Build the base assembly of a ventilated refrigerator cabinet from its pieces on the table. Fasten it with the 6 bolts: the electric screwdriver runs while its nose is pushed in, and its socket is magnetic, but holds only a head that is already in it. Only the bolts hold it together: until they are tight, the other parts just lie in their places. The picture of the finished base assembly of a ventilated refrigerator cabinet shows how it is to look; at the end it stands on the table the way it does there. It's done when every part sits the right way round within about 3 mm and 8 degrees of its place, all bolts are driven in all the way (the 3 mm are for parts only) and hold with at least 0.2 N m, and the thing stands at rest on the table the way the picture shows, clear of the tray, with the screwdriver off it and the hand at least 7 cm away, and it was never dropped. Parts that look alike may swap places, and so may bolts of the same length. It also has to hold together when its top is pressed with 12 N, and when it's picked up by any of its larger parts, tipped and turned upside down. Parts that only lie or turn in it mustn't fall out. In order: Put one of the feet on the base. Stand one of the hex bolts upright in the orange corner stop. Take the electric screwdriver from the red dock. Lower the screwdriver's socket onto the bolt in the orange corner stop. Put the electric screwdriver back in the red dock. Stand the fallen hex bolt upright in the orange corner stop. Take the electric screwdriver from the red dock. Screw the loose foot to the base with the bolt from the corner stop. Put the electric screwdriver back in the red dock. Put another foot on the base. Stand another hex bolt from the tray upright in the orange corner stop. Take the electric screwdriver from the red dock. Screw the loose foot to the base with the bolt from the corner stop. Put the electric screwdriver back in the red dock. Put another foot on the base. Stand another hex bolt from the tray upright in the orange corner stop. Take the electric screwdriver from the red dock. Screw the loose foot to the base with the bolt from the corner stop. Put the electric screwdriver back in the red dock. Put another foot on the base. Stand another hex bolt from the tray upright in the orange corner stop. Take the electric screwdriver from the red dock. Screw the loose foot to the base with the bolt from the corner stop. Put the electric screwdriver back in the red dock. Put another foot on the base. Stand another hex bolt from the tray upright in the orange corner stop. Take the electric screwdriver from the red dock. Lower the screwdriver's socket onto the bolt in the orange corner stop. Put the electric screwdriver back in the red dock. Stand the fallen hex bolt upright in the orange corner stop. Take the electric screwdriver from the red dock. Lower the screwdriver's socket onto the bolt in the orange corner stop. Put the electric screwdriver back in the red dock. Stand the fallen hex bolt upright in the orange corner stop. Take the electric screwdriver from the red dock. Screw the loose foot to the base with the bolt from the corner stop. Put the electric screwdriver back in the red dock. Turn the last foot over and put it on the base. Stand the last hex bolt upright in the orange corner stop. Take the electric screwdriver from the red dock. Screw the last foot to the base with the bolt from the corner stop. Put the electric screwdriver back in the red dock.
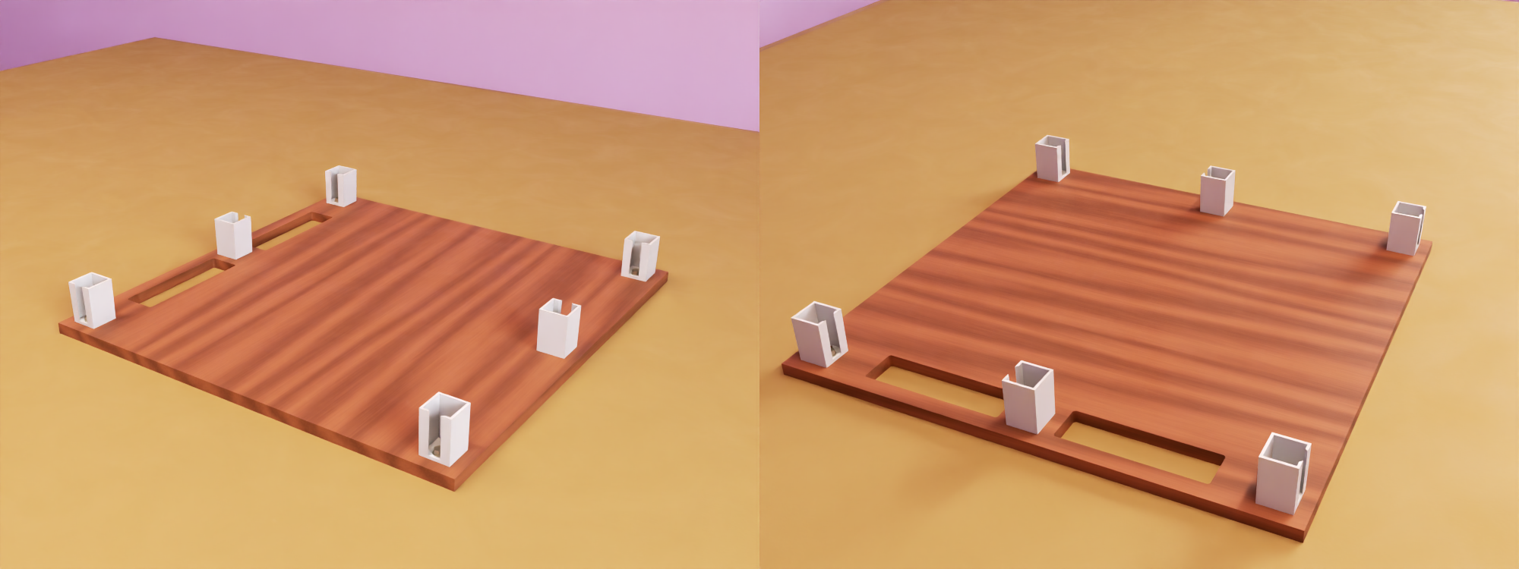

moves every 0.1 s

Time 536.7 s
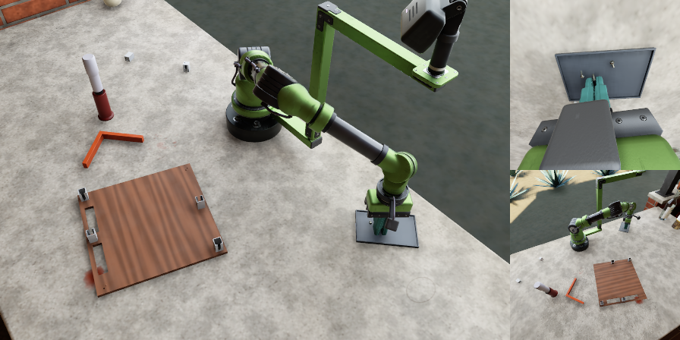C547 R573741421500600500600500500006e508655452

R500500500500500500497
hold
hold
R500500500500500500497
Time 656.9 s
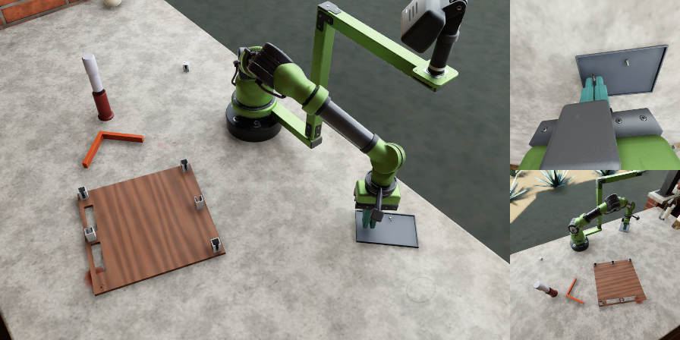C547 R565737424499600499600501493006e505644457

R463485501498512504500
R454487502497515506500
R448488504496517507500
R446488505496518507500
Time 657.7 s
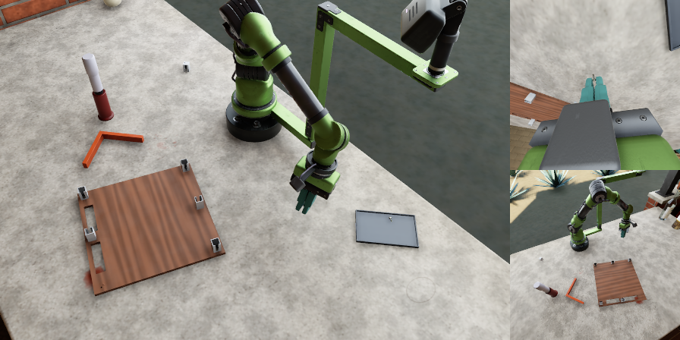C547 R523726428478597493583515447006e490625476

R446493512496517509500
R446493513497517509500
R446494514497517510500
R447494515497517510500
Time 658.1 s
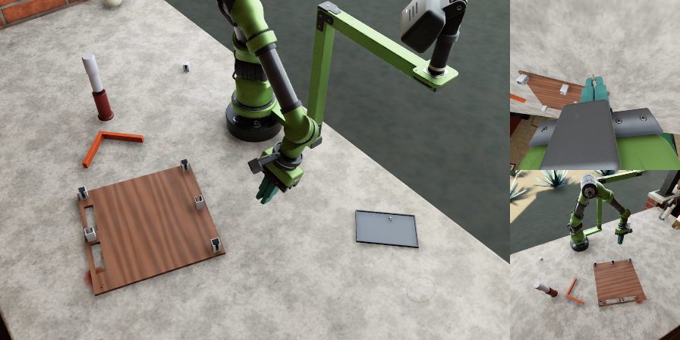C547 R499723433464593496564522426006e488619486

R447495517497516510500
R447496518497516510500
R448497519497516511500
R449497520497516511500
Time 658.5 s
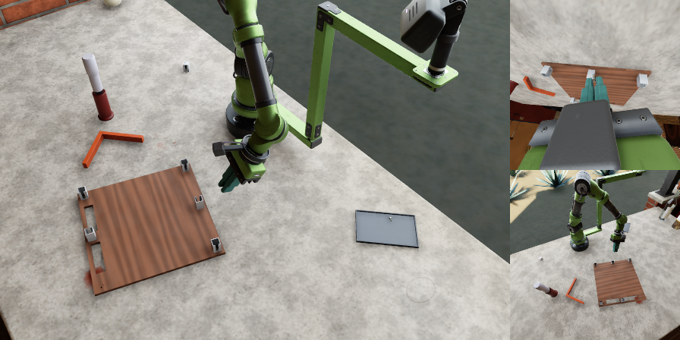C547 R476722441450587502540525412006e487616492

R449498521497516511500
R450498523498516511500
R450499525498516512500
R451500527498516512500
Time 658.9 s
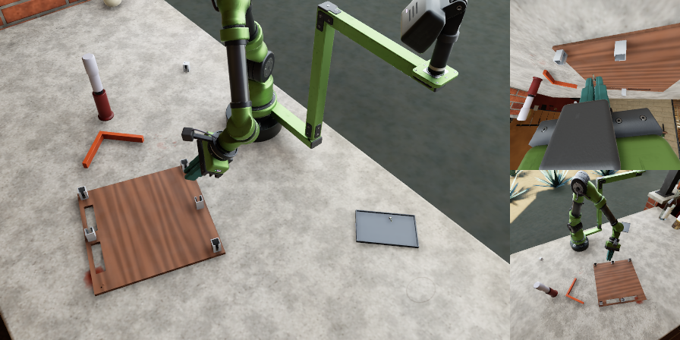C547 R453721451438578513513526404006e485616493

R452500527498516513500e486504496
R454500528499515513500
R455501530499515513500
R456502531499515513500
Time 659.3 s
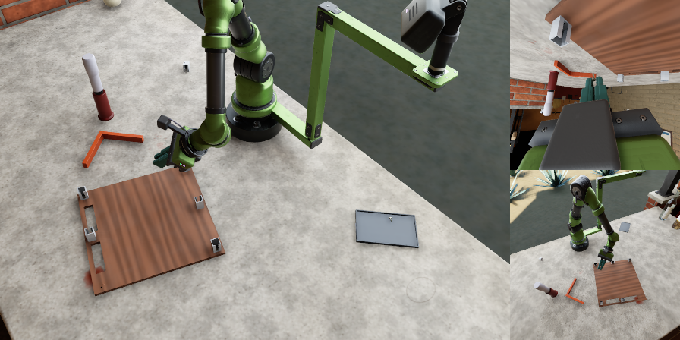C547 R433721464429566527486524404006e479619491

R456502532500515513500
R457502533500515514500
R458502535500514514500
R458502536500514514500
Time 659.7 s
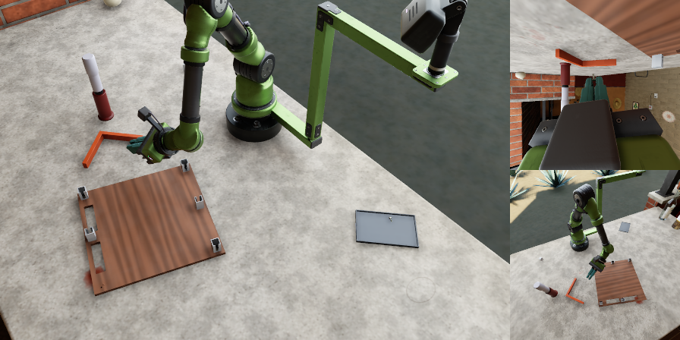C547 R413722478425551543460518410006e471624486

R459503536500514514500
R461504537501514514500
R463505536502513514500
R467508534502512513500e472526491
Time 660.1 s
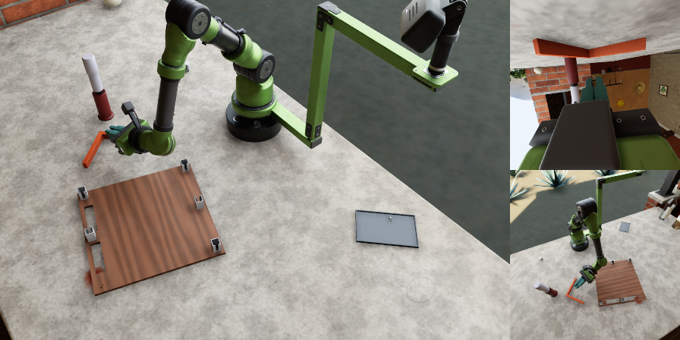C547 R396724494427535559439508421006e461632481

R472511530501510512500
R480512522501507509500
R487512513501504505500
R494511506500502502500
